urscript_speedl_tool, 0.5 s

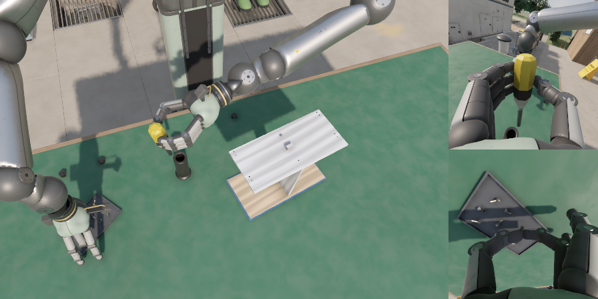R -348 848 225, 1 100 -4, 27 -4 -96, 0, tips 0 -9 128, 23 77 145, 0 5 130, -23 77 145. L -131 609 381, -80 16 -57, -59 -16 79, 27, tips 0 24 144, 23 -20 147, 0 -21 146, -23 -21 146. Base. Camera 1634, 2 87 49, 100 -2 0

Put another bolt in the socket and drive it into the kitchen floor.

speedl(in_tool([0.009, -0.004, -0.004, -0.01, 0.07, 0.00]), a=5) # right
rq_move(255) # right
set_thumb([0.000, 0.000, 0.000]) # right
set_index([0.000, 0.000, 0.000]) # right
set_middle([0.000, -0.002, 0.000]) # right
set_ring([0.000, 0.000, 0.000]) # right
speedl(in_tool([0.000, 0.000, 0.000, 0.00, 0.00, 0.00]), a=5) # left
rq_move(231) # left
set_thumb([0.000, 0.000, 0.000]) # left
set_index([0.000, 0.000, 0.000]) # left
set_middle([0.000, 0.000, 0.000]) # left
set_ring([0.000, 0.000, 0.000]) # left
set_base([0.000, 0.000, 0.000])
